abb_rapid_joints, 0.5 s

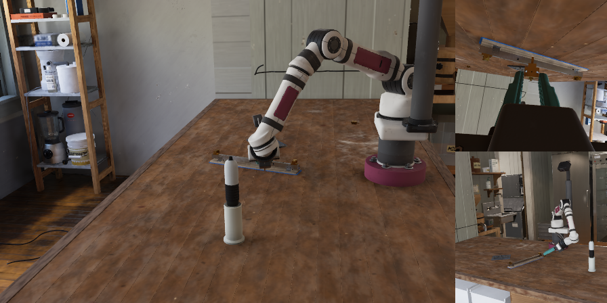R joints -41 62 84 -77 98 -62, 375 92 71, 11 -86 -50, 98 16 -6, 21. Camera 206 1356 516, 20 -93 -31, -98 -20 -4
MoveAbsJ [-40.9,61.5,84.2,-77.1,98.2,-62.4], vmax, fine, tool0;
g_MoveTo 20.5;

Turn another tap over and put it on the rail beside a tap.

MoveAbsJ [-39.8,70.6,79.2,-83.5,99.3,-56.7], vmax, fine, tool0;
g_MoveTo 18.6;
